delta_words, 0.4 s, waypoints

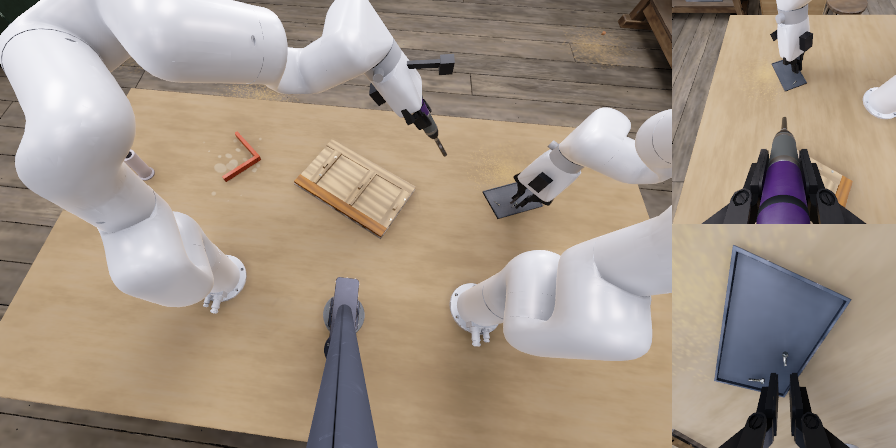R 521 733 411, -17 98 -13, 62 0 -79, 11. L 187 500 496, 65 76 -7, -12 0 -99, 29. Camera 785, 0 91 41, 100 0 0

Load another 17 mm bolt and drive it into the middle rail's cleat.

L right 53 up 40 away 49 tipnear 1 tipright 7 close 29
